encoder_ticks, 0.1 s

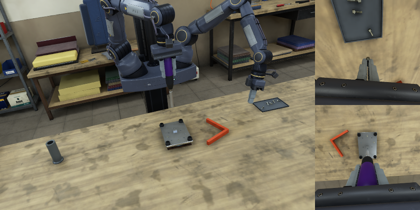R joints -25 44 0 63 -19 82 29, 547 -44 322, 0 0 -100, 0 -100 0, 32. L joints 41 45 13 89 -16 40 54, 475 386 52, 9 -26 -96, 96 -23 15, 3. Torso joints 536. Base. Camera 1398 -246 688, -85 14 -50, 23 97 -12
1766,2544,2047,2770,1835,2976,2374,32,2511,2559,2193,3061,1863,2508,2666,3,536,0,0,2048

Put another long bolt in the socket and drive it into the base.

1765,2543,2047,2770,1835,2977,2375,0,2553,2561,2253,3080,1871,2503,2560,0,536,0,0,2048
